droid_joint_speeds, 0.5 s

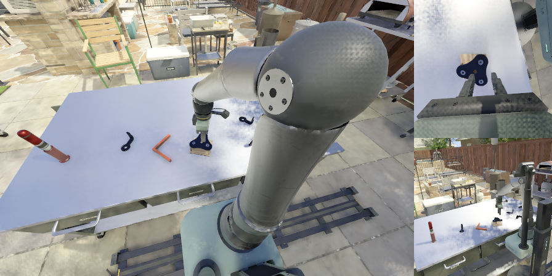R joints 11 5 20 124 -2 52 -60, 407 50 153, -1 0 -100, -94 34 1, 38. Torso joints 406. Base. Head -13 52. Camera 6 132 651, 60 -14 -78, -23 -97 0

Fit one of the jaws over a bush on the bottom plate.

[0.00, 0.00, 0.00, 0.00, 0.00, 0.00, -0.01, 0.66, 0.000, 0.000, 0.237, 0.008, 0.00, 0.00]
